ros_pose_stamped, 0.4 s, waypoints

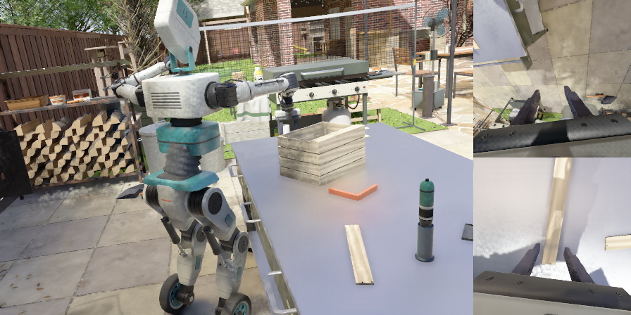R 578 -232 815, -1 0 -100, 57 -82 -1, 62. L 490 374 1058, 49 9 -87, -58 78 -25, 62. Base. Camera -1272 -1206 1380, 78 56 -29, 56 -82 -11
right_pose: {position: {x: 0.5783, y: -0.2323, z: 0.8153}, orientation: {x: -0.954, y: -0.298, z: 0.002, w: 0.003}}
right_gripper: {position: 0.0624}
left_pose: {position: {x: 0.4898, y: 0.3736, z: 1.0580}, orientation: {x: -0.329, y: 0.909, z: -0.045, w: 0.253}}
left_gripper: {position: 0.0623}
base: {forward: 0.0000, left: 0.0000, turn_left: 0.000}

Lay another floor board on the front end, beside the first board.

right_pose: {position: {x: 0.5789, y: -0.2292, z: 0.7753}, orientation: {x: -0.953, y: -0.302, z: 0.000, w: -0.002}}
left_pose: {position: {x: 0.4898, y: 0.3736, z: 1.0577}, orientation: {x: -0.329, y: 0.909, z: -0.045, w: 0.253}}
